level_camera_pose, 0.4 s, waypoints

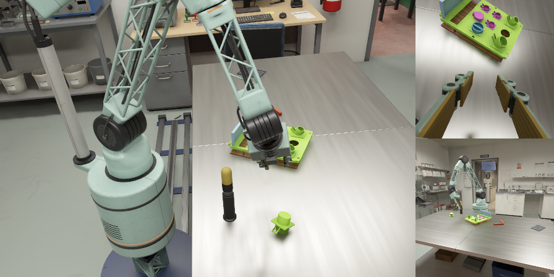R 165 801 983, 20 82 53, 98 -17 -10, 54. Base. Camera 1708, -5 57 82, 100 9 0
R541700496520582553598483490054 B500500500

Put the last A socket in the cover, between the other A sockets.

R538702471540573555586491450054
